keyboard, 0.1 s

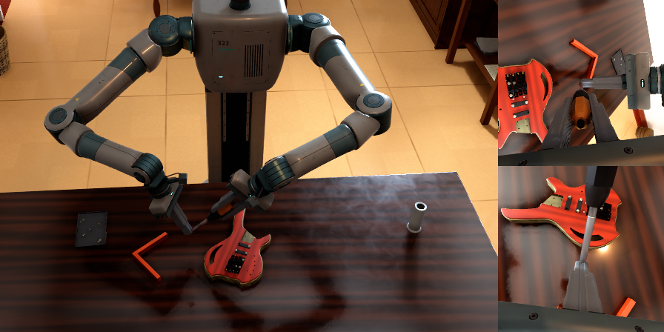R -155 1440 1222, 41 91 -10, -25 0 -97, 0. L -51 1323 1195, -60 78 16, -76 -62 20, 27. Base. Camera 1547, 2 69 72, 100 -3 0

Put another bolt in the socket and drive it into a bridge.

L> x27
